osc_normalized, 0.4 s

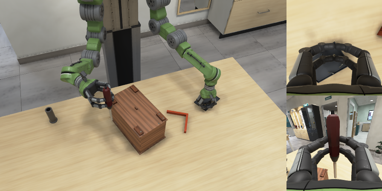R 679 -275 1197, 87 50 7, 50 -87 -3, 23, tips 18 -20 145, 18 19 145, -18 19 145, -18 -20 145. L 596 332 779, 17 -4 -99, -26 -97 0, 0, tips 18 7 130, 18 -6 129, -18 -7 129, -18 7 129. Base. Camera 1341 -361 1988, -61 23 -76, 34 94 0

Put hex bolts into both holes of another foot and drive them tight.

[0.000, 0.000, 0.000, 0.000, 0.000, 0.000, 0.88, 0.000, 0.000, 0.000, 0.000, 0.000, 0.000, 0.000, 0.000, 0.000, 0.000, 0.000, 0.000, 0.003, -0.013, 0.025, -0.009, -0.010, -0.021, 1.00, 0.000, 0.000, 0.000, 0.000, 0.000, 0.000, 0.000, 0.006, 0.003, 0.000, 0.000, 0.000, 0.000, 0.000, 0.000]
